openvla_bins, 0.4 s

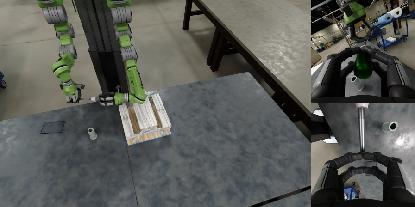R -507 -24 1179, -1 63 78, 1 78 -63, 0, tips 19 -6 130, 18 6 130, -18 5 129, -18 -5 129. L -352 -26 1176, -100 6 -4, -6 -43 90, 7, tips 21 11 142, 18 -13 143, -18 -8 142, -18 13 143. Base. Camera 1909, 0 -62 -78

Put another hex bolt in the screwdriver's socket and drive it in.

128 128 128 128 128 128 0 128 128 128 128 128 128 128 128 128 128 128 128 128 128 128 186 129 128 0 128 128 128 128 128 128 128 128 128 128 128 128 128 128 128
